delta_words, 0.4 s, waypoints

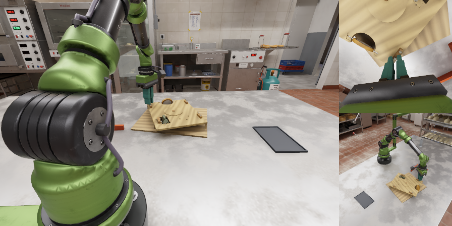R -98 255 675, 1 100 0, -49 0 -87, 11. Camera 314, -1 43 90, 100 1 0

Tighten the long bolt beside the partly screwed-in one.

R left 2 near 4 ccw 36
